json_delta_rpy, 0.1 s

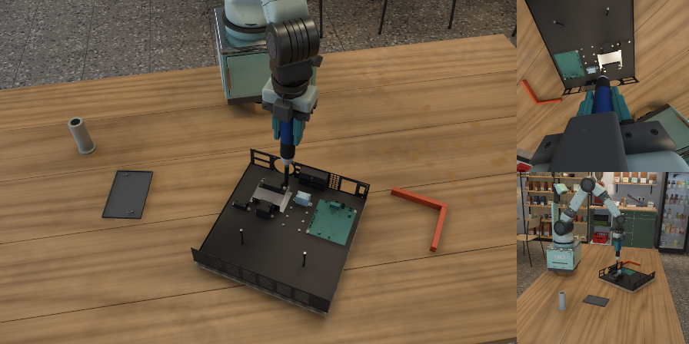R 414 -18 239, -1 0 -100, -54 -84 0, 32. Camera 1050 -164 892, -64 8 -76, 15 99 -2

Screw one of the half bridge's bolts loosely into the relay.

{"arm": {"position": {"x": -1.1, "y": -0.5, "z": -1.1}, "grip": 0.01}}
